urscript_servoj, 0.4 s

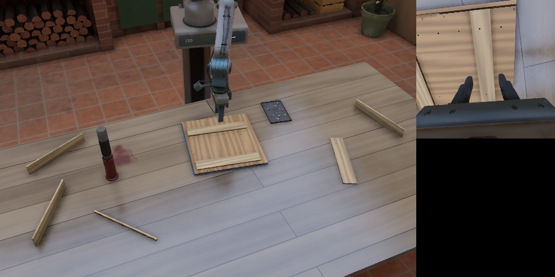R joints -13 57 -19 91 27 36 67, 619 1 86, 0 -1 -100, -100 -6 0, 50. Torso joints 604. Base. Camera 1883 -232 1097, -74 11 -66, 15 99 0
servoj([-0.2335, 0.9942, -0.3312, 1.5950, 0.4675, 0.6271, 1.1772])
rq_move(140)
set_torso([0.604])
set_base([0.000, 0.000, 0.0000])

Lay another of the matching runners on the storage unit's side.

servoj([-0.2365, 0.9972, -0.3321, 1.5901, 0.4672, 0.6314, 1.1816])
set_base([0.002, 0.000, 0.0015])
